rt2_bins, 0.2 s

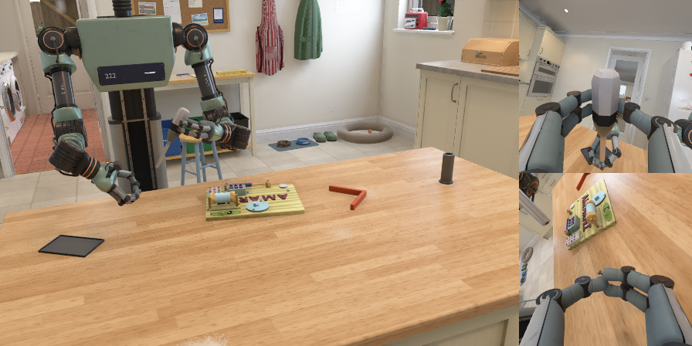R 512 -47 103, -12 75 -65, 82 -29 -49, 0, tips 0 -5 128, 12 5 130, -12 4 130. L 500 97 299, 34 -86 37, -94 -30 18, 27, tips 0 22 144, 12 -23 146, -12 -22 146. Base. Camera 1845 -94 617, -89 29 -34, 32 95 -4

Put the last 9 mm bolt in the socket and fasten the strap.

0 122 139 133 136 148 97 255 128 128 128 128 128 128 128 128 128 128 128 128 128 128 128 230 128 128 128 128 129 127 128 128 128 128 128 128
